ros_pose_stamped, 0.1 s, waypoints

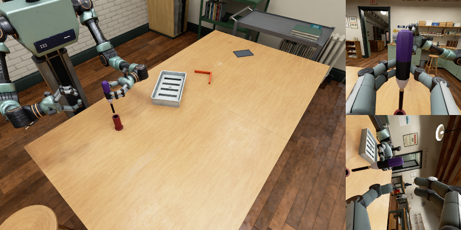R 584 -156 316, 35 94 4, 11 -8 99, 40, tips 0 -29 129, 12 28 131, -12 28 131. L 593 -22 251, 10 -99 4, -100 -10 0, 24, tips 0 20 145, 12 -21 146, -12 -21 146. Base. Camera 1319 -386 877, -45 52 -72, 76 65 -1
right_pose: {position: {x: 0.5836, y: -0.1555, z: 0.3159}, orientation: {x: 0.169, y: 0.673, z: 0.716, w: 0.081}}
right_gripper: {position: 0.0401}
right_thumb: {thumb_x: 0.0000, thumb_y: -0.0292, thumb_z: 0.1292}
right_index: {index_x: 0.0115, index_y: 0.0279, index_z: 0.1305}
right_middle: {middle_x: -0.0115, middle_y: 0.0281, middle_z: 0.1307}
left_pose: {position: {x: 0.5928, y: -0.0222, z: 0.2514}, orientation: {x: 0.514, y: -0.465, z: 0.533, w: 0.485}}
left_gripper: {position: 0.0242}
left_thumb: {thumb_x: 0.0000, thumb_y: 0.0203, thumb_z: 0.1455}
left_index: {index_x: 0.0115, index_y: -0.0209, index_z: 0.1462}
left_middle: {middle_x: -0.0115, middle_y: -0.0210, middle_z: 0.1457}
base: {forward: 0.0000, left: 0.0000, turn_left: 0.000}

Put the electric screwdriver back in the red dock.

right_pose: {position: {x: 0.5837, y: -0.1555, z: 0.3159}, orientation: {x: 0.169, y: 0.672, z: 0.716, w: 0.081}}
right_gripper: {position: 0.0415}
right_thumb: {thumb_x: 0.0000, thumb_y: -0.0294, thumb_z: 0.1301}
right_middle: {middle_x: -0.0115, middle_y: 0.0282, middle_z: 0.1306}
left_pose: {position: {x: 0.5933, y: -0.0220, z: 0.2473}, orientation: {x: 0.514, y: -0.465, z: 0.533, w: 0.485}}
left_gripper: {position: 0.0093}
left_thumb: {thumb_x: 0.0000, thumb_y: -0.0029, thumb_z: 0.1352}
left_index: {index_x: 0.0115, index_y: -0.0026, index_z: 0.1392}
left_middle: {middle_x: -0.0115, middle_y: -0.0031, middle_z: 0.1388}
base: {forward: -0.0001, left: 0.0001, turn_left: 0.000}
